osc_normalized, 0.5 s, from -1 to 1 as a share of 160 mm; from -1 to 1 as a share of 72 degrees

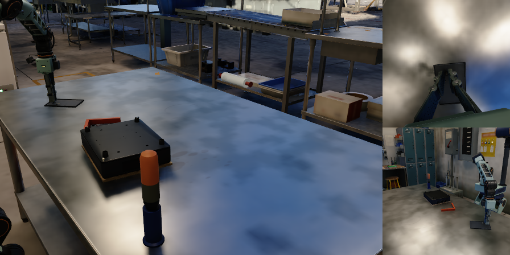R 508 384 34, 0 -1 -100, 56 83 0, 13. Base. Camera 83 -1257 532, 55 74 -38, 80 -59 -1

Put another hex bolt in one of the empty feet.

[0.006, 0.003, -0.045, 0.000, 0.000, 0.000, 0.82, 0.000, 0.000, 0.000]
